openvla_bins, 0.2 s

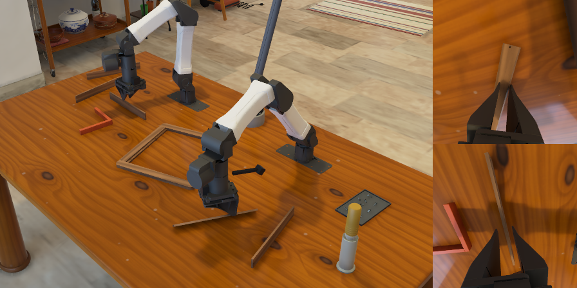R -359 -189 2122, 2 84 54, 74 -37 56, 28. L 49 193 1552, 2 85 53, 28 51 -82, 19. Camera 1026, -2 -84 -54

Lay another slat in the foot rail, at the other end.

128 128 128 128 128 128 96 128 130 127 128 128 127 133
